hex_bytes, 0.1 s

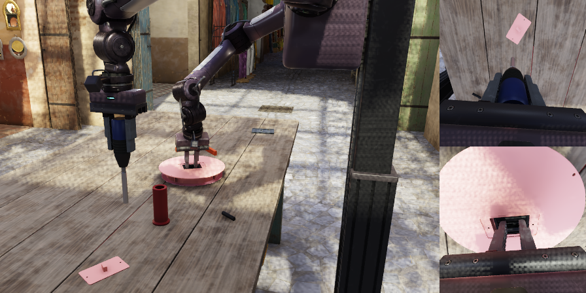R -98 464 1287, -7 95 31, -98 0 -21, 20. L -212 245 796, 0 100 0, -94 0 33, 37. Base. Camera 1273, 0 30 96, 100 -1 0

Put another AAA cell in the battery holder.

7EB7FE7C88038687FF74A800800800800800800FFD800800800
